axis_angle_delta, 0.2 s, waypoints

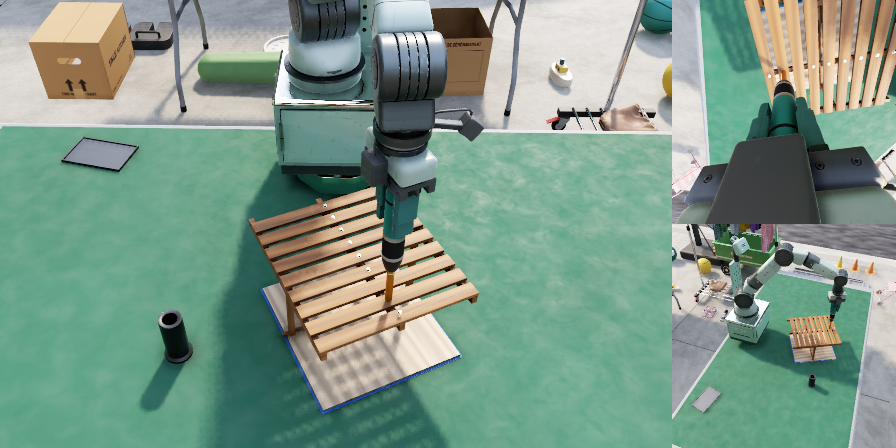R 536 84 336, 0 0 -100, -90 -45 0, 31. Camera 1165 22 910, -73 -2 -68, -2 100 0

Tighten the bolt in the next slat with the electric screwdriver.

position: 0.0 0.1 -0.8; rotation: 0.19 -0.72 -0.66 0.5; gripper: 0.0
